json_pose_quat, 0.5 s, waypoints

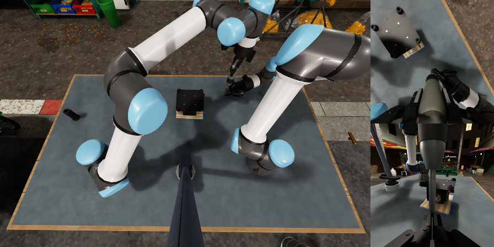R 456 -260 112, -37 91 -20, 93 37 0, 2. L 448 -238 306, 0 1 -100, 85 -53 0, 36. Camera -99 1 842, 43 0 -90, 1 -100 0
{"right": {"position": [0.456, -0.260, 0.112], "rotation": [0.524, -0.434, -0.642, -0.354], "gripper": 0.002}, "left": {"position": [0.448, -0.238, 0.306], "rotation": [0.002, -0.875, -0.484, -0.001], "gripper": 0.036}}

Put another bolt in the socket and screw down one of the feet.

{"right": {"position": [0.459, -0.269, 0.112], "rotation": [0.522, -0.436, -0.643, -0.351], "gripper": 0.008}, "left": {"position": [0.449, -0.239, 0.307], "rotation": [0.000, -0.875, -0.484, -0.002], "gripper": 0.027}}
